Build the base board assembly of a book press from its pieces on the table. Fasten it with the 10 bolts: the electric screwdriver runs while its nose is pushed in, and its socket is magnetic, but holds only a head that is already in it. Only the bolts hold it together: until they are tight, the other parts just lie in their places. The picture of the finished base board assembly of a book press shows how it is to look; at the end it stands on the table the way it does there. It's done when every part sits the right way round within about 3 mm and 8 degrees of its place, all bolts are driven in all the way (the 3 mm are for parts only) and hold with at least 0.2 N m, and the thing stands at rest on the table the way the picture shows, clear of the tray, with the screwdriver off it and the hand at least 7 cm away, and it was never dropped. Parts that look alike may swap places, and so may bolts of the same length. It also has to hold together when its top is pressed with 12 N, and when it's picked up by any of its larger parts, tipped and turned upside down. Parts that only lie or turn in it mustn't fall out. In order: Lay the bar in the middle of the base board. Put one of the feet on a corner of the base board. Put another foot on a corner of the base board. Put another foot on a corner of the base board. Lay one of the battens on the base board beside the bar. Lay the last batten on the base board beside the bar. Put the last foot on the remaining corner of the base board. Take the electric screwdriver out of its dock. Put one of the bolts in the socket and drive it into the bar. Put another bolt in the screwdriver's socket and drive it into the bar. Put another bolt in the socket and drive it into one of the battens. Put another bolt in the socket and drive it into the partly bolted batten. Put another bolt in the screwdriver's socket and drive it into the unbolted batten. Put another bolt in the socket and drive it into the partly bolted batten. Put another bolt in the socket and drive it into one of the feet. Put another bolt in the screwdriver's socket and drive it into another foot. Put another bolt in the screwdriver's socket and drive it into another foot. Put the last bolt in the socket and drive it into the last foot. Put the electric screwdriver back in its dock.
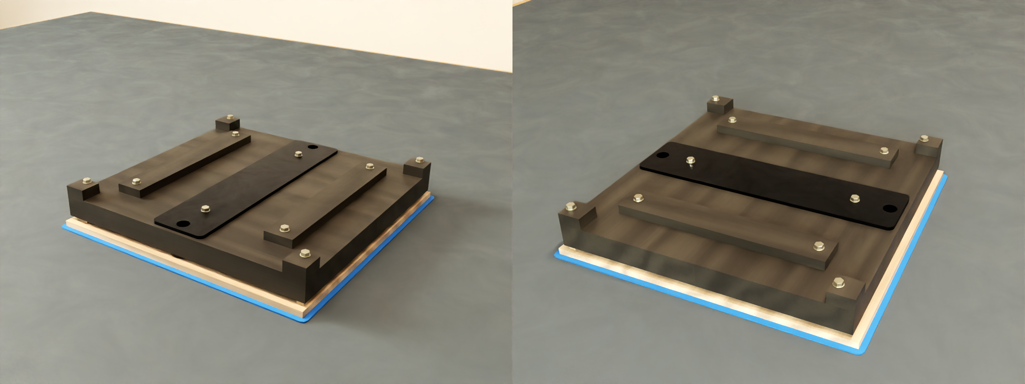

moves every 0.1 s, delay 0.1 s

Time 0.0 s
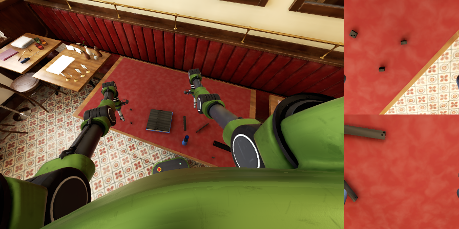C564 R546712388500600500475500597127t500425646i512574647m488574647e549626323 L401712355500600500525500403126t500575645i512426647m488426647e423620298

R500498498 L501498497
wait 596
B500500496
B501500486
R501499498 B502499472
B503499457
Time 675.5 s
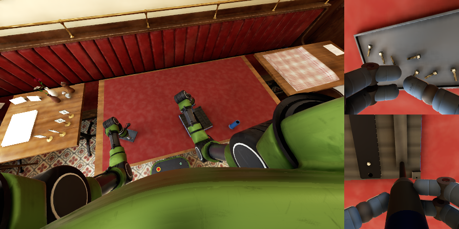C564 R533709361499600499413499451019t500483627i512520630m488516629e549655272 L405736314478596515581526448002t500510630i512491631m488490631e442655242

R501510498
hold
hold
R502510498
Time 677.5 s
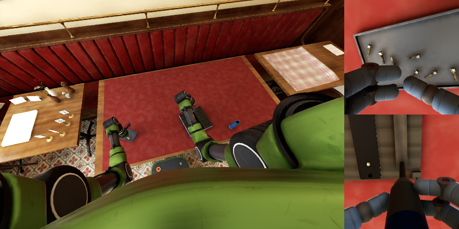C564 R533710361499600499413499451019t500483627i512520630m488516629e549655273 L405736314478596515581527448002t500510630i512491631m488490631e442655242

hold
hold
hold
hold
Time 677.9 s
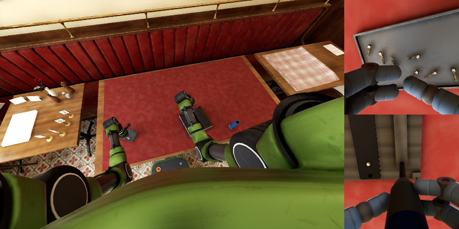C564 R533710361499600499413499451019t500483627i512520630m488516629e549655273 L405736314478596515581527448002t500510630i512491631m488490631e442655242

R501511498
hold
hold
hold
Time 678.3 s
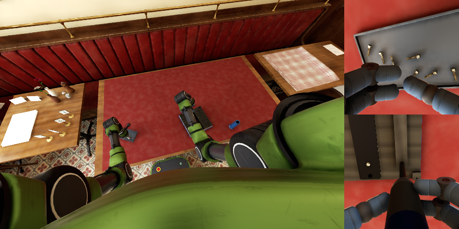C564 R533710361499600499413499451019t500483627i512520630m488516629e549655273 L405736314478596515581527448002t500510630i512491631m488490631e442655242

hold
R501510498
hold
R501511498
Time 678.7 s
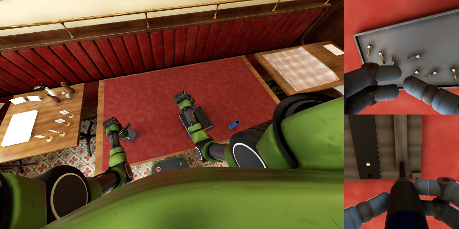C564 R533710361499600499413499451019t500483627i512520630m488516629e549655273 L405736314478596515581527448002t500510630i512491631m488490631e442655242

hold
hold
hold
hold
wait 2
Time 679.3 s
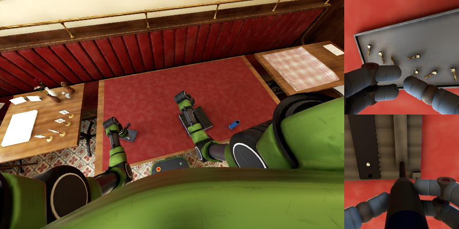C564 R533710361499600499413499451019t500483627i512520630m488516629e549655273 L405736314478596515581527448002t500510630i512491631m488490631e442655242

hold
hold
hold
hold
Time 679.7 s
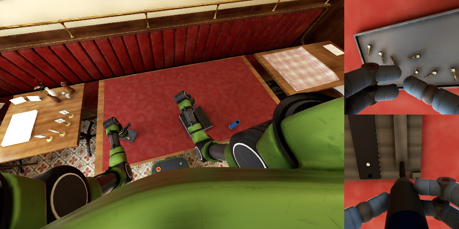C564 R533710361499600499413499451019t500483627i512520630m488516629e549655273 L405736314478596515581527448002t500510630i512491631m488490631e442655242

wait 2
L501500501499502500500
L501502502497508499500
L501503502496514498500
L501504503495519497500
L501504502494522497500
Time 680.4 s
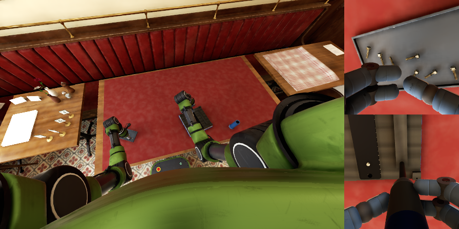C564 R533710361499600499413499451019t500483627i512520630m488516629e549655273 L405737315480597514578525442002t500510630i512491631m488490631e441655243

L501504503494523497500
L501504503494524497500
L502504503494524497500
L501504503494524497500
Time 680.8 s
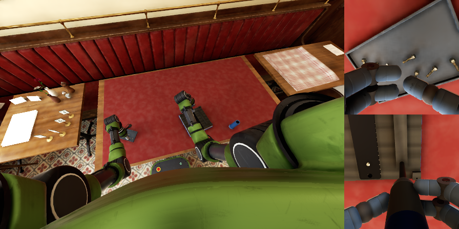C564 R533710361499600499413499451019t500483627i512520630m488516629e549655273 L406738315486598513563519424002t500510630i512491631m488490631e439654248

L501504502494523497500
L501504503494523497500
L502505502494523497500
L502504503494524498500
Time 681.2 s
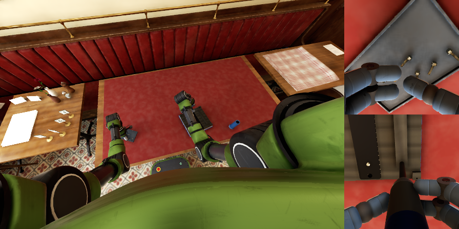C564 R533710361499600499413499451019t500483627i512520630m488516629e549655273 L406739316493599510542512410002t500510630i512491631m488490631e437653253

L502504503494524498500
L501504503494523498500
L501505503495522497500
L501507503495519498500
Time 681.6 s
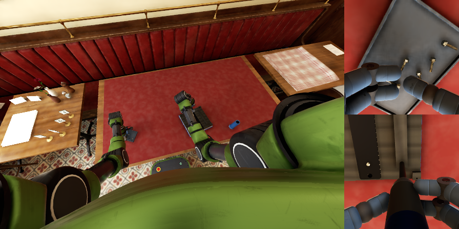C564 R533710361499600499413499451019t500483627i512520630m488516629e549655273 L406741316498600504516504401002t500510630i512491631m488490631e436651260

L501509502496515498500
L501510501
L501509501499505500500
L502507500
